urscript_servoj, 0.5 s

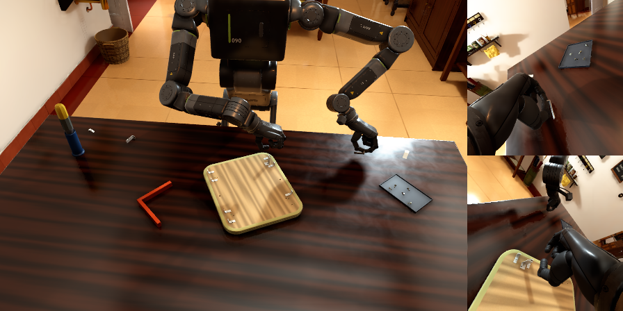R joints 49 7 -55 84 74 -76 -53, 403 114 106, 5 13 -99, -31 94 11, 6, tips 17 32 107, 18 62 108, 7 44 74, -10 40 66, -22 40 59. L joints 19 79 -68 123 7 -89 149, 292 473 17, 25 13 -96, -18 -97 -18, 0, tips 17 -39 106, 19 -50 108, 7 -45 63, -10 -43 56, -22 -42 51. Torso joints 309. Base. Camera 1337 80 943, -73 -8 -68, -10 100 -1
servoj([0.8575, 0.1154, -0.9546, 1.4676, 1.2933, -1.3262, -0.9211]) # right
rq_move(240) # right
set_thumb([0.017, 0.032, 0.107]) # right
set_index([0.018, 0.062, 0.108]) # right
set_middle([0.007, 0.044, 0.074]) # right
set_ring([-0.010, 0.040, 0.066]) # right
set_little([-0.022, 0.040, 0.059]) # right
servoj([0.3372, 1.3739, -1.1816, 2.1497, 0.1306, -1.5459, 2.6075]) # left
rq_move(255) # left
set_thumb([0.017, -0.039, 0.106]) # left
set_index([0.019, -0.050, 0.108]) # left
set_middle([0.007, -0.045, 0.063]) # left
set_ring([-0.010, -0.043, 0.056]) # left
set_little([-0.022, -0.042, 0.051]) # left
set_torso([0.309])
set_base([0.000, 0.000, 0.0000])

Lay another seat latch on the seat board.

servoj([0.8583, 0.1149, -0.9548, 1.4670, 1.2937, -1.3271, -0.9217]) # right
set_thumb([0.017, 0.033, 0.107]) # right
set_index([0.018, 0.062, 0.107]) # right
set_little([-0.021, 0.040, 0.059]) # right
servoj([0.2860, 1.2870, -1.1365, 2.1195, 0.1097, -1.6779, 2.9568]) # left
set_thumb([0.018, -0.045, 0.103]) # left
set_index([0.020, -0.045, 0.105]) # left
set_middle([0.007, -0.044, 0.063]) # left
set_little([-0.021, -0.042, 0.051]) # left
set_base([0.000, 0.000, 0.0002])
